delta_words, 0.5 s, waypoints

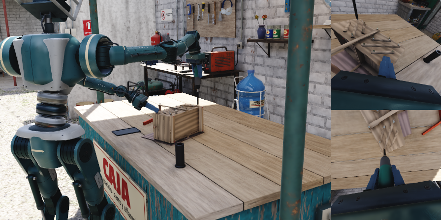R 168 269 1857, 13 99 9, -56 0 83, 32. L -61 431 1747, 86 47 -19, -22 1 -98, 0. Base. Camera 599, -1 24 97, 100 3 0

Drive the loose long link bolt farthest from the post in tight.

R left 3 near 2 tipaway 0 close 32 L down 1 tipaway 0 B500500500
